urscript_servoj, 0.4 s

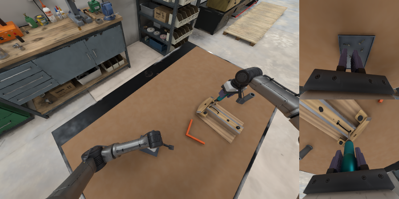R joints 79 59 -87 76 86 -81 16, 575 -478 226, 2 0 -100, -1 100 0, 34. L joints 27 12 -72 108 31 -104 139, 305 -27 43, 0 0 -100, -88 47 0, 14. Torso joints 390. Base. Head 0 60. Camera 226 0 763, 50 0 -87, 0 -100 0
servoj([1.3749, 1.0358, -1.5218, 1.3232, 1.4973, -1.4144, 0.2859]) # right
rq_move(163) # right
servoj([0.4768, 0.2084, -1.2483, 1.8899, 0.5340, -1.8211, 2.4277]) # left
rq_move(216) # left
set_torso([0.390])
set_base([0.000, 0.000, 0.0000])
set_head([0.0013, 1.0458])

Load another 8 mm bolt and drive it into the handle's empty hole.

servoj([1.3820, 1.0338, -1.5189, 1.3190, 1.5001, -1.4255, 0.2835]) # right
rq_move(255) # right
servoj([0.4776, 0.2071, -1.2484, 1.8864, 0.5336, -1.8187, 2.4264]) # left
set_base([0.000, 0.000, -0.0002])
